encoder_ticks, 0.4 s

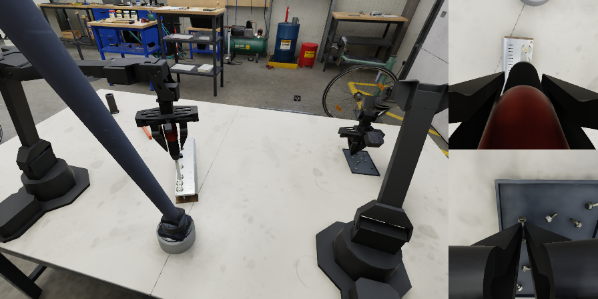R joints -7 28 90 0 63 165, 509 -524 20, -2 0 -100, 16 -99 0, 2. L joints 80 13 77 1 88 103, 136 46 205, -1 -4 -100, -40 92 -3, 34. Camera -310 -211 571, 77 20 -60, 26 -97 1
1972,2364,3078,2043,2764,3920,2,2953,2191,2927,2056,3052,3218,34

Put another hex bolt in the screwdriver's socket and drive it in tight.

1981,2332,3092,2071,2782,3871,0,2868,2203,2853,2054,3102,3203,24
